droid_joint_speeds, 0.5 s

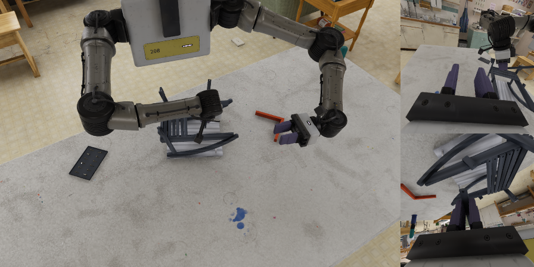R joints 84 11 -96 103 113 -81 -71, 339 61 236, -49 6 -87, -32 -94 11, 11. L joints 68 59 -83 86 -4 63 -103, 540 249 312, 0 -100 1, -100 0 0, 34. Torso joints 363. Base. Camera 1079 -132 1064, -62 14 -77, 25 97 -2

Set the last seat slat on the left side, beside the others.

[0.24, -0.42, -0.37, 0.23, -0.40, -0.24, 0.43, 1.00, -0.02, -0.01, 0.00, -0.02, 0.00, 0.01, -0.02, 0.63, 0.012, 0.000, 0.000, 0.000]
